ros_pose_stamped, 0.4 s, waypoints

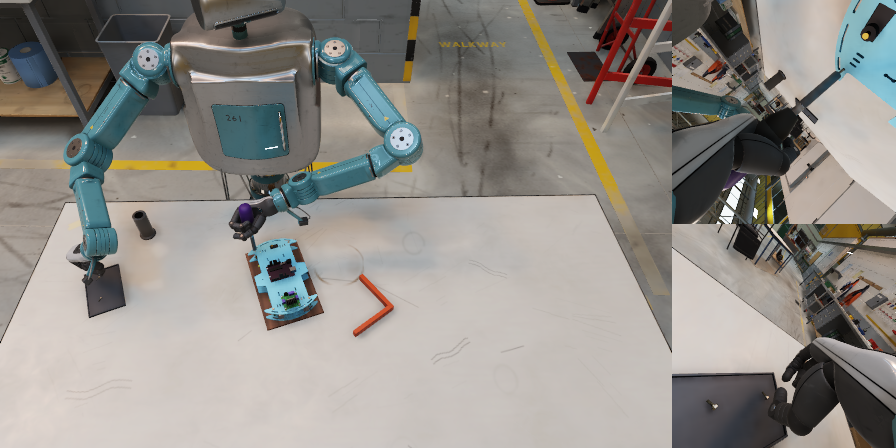R 468 -440 41, -10 -2 -99, -37 -93 6, 4, tips 18 33 106, 18 61 107, 7 44 74. L 465 -25 176, 86 -48 -16, 50 85 14, 0, tips 36 -63 103, 20 -35 71, 5 -34 70. Base. Camera 1229 234 1148, -64 0 -77, 1 100 -1
right_pose: {position: {x: 0.4676, y: -0.4398, z: 0.0411}, orientation: {x: 0.980, y: -0.191, z: -0.048, w: 0.020}}
right_gripper: {position: 0.0042}
right_thumb: {thumb_x: 0.0175, thumb_y: 0.0331, thumb_z: 0.1061}
right_index: {index_x: 0.0184, index_y: 0.0609, index_z: 0.1074}
right_middle: {middle_x: 0.0066, middle_y: 0.0436, middle_z: 0.0744}
left_pose: {position: {x: 0.4649, y: -0.0246, z: 0.1761}, orientation: {x: 0.244, y: 0.722, z: -0.116, w: 0.637}}
left_gripper: {position: 0.0000}
left_thumb: {thumb_x: 0.0361, thumb_y: -0.0633, thumb_z: 0.1028}
left_index: {index_x: 0.0197, index_y: -0.0351, index_z: 0.0714}
left_middle: {middle_x: 0.0054, middle_y: -0.0343, middle_z: 0.0704}
base: {forward: 0.0000, left: 0.0000, turn_left: 0.000}

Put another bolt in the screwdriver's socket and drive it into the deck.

right_pose: {position: {x: 0.4677, y: -0.4395, z: 0.0413}, orientation: {x: 0.980, y: -0.191, z: -0.048, w: 0.020}}
right_gripper: {position: 0.0043}
right_thumb: {thumb_x: 0.0176, thumb_y: 0.0336, thumb_z: 0.1062}
right_index: {index_x: 0.0184, index_y: 0.0604, index_z: 0.1074}
right_middle: {middle_x: 0.0066, middle_y: 0.0437, middle_z: 0.0741}
left_pose: {position: {x: 0.4658, y: -0.0237, z: 0.1752}, orientation: {x: 0.244, y: 0.724, z: -0.115, w: 0.635}}
left_thumb: {thumb_x: 0.0344, thumb_y: -0.0657, thumb_z: 0.1017}
left_index: {index_x: 0.0220, index_y: -0.0462, index_z: 0.0555}
left_middle: {middle_x: 0.0047, middle_y: -0.0433, middle_z: 0.0574}
